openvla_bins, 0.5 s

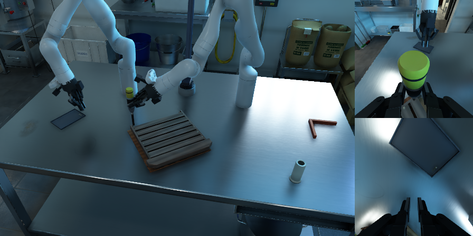R -472 -63 1404, 27 79 55, 1 -57 82, 15. L -196 -71 1276, -81 41 42, 11 -60 79, 31. Camera 914, 0 -79 -61

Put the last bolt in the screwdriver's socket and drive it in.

114 123 147 145 165 186 45 128 128 128 128 128 128 1
